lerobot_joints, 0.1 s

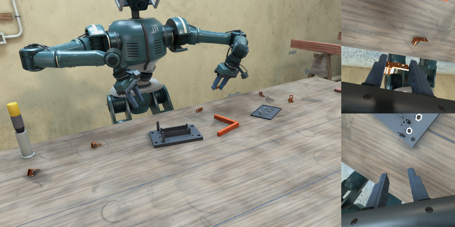R joints 91 58 -94 127 -83 68 30, 355 -136 141, 0 36 -93, 61 -74 -28, 34. L joints 64 70 -69 111 -71 98 49, 325 281 118, -41 -27 -87, 18 -96 22, 39. Torso joints 333. Base. Camera 1364 -434 529, -84 37 -40, 43 90 -6
{"right_j1.pos": 91.5, "right_j2.pos": 58.4, "right_j3.pos": -94.3, "right_j4.pos": 127.4, "right_j5.pos": -83.2, "right_j6.pos": 67.6, "right_j7.pos": 29.5, "right_grip.pos": 31, "left_j1.pos": 64.2, "left_j2.pos": 69.7, "left_j3.pos": -68.5, "left_j4.pos": 110.9, "left_j5.pos": -70.8, "left_j6.pos": 98.4, "left_j7.pos": 49.4, "left_grip.pos": 36, "t1.pos": 332.7, "forward.pos": 0.0, "left.pos": 0.0, "turn_left.pos": 0.0}

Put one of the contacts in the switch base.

{"right_j1.pos": 90.3, "right_j2.pos": 52.9, "right_j3.pos": -92.2, "right_j4.pos": 127.9, "right_j5.pos": -83.9, "right_j6.pos": 63.7, "right_j7.pos": 32.8, "right_grip.pos": 31, "left_j1.pos": 64.0, "left_j2.pos": 64.0, "left_j3.pos": -69.1, "left_j4.pos": 107.8, "left_j5.pos": -65.1, "left_j6.pos": 96.8, "left_j7.pos": 67.2, "left_grip.pos": 27, "t1.pos": 332.7, "forward.pos": 0.1, "left.pos": 0.0, "turn_left.pos": 0.0}
